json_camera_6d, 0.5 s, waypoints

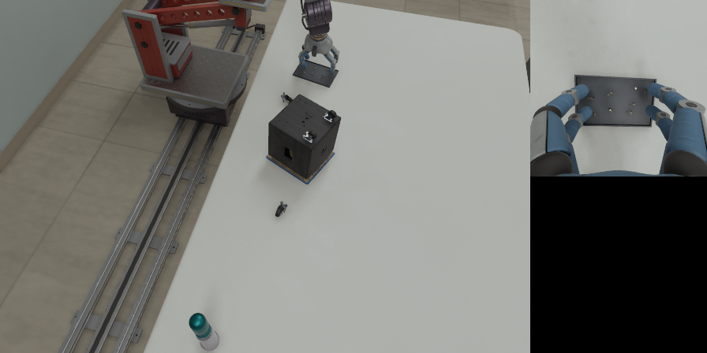R 197 -417 1408, 14 35 93, 93 28 -25, 83, tips 19 -50 147, 18 49 146, -18 50 146, -18 -50 147. Base. Camera 1001, 0 -54 -84
{"arm": {"position": [0.197, -0.417, 1.408], "rotation": [0.349, -0.895, 0.279, 0.926, 0.283, -0.249], "gripper": 0.083, "thumb": [0.019, -0.050, 0.147], "index": [0.018, 0.049, 0.146], "middle": [-0.018, 0.050, 0.146], "ring": [-0.018, -0.050, 0.147]}, "base": [0.000, 0.000, 0.000]}

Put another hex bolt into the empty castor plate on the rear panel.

{"arm": {"position": [0.195, -0.407, 1.388], "rotation": [0.032, -0.895, 0.445, 0.998, 0.006, -0.060], "gripper": 0.123, "thumb": [0.019, -0.070, 0.147], "index": [0.018, 0.071, 0.147], "middle": [-0.018, 0.072, 0.147], "ring": [-0.018, -0.071, 0.147]}, "base": [0.000, 0.000, 0.000]}
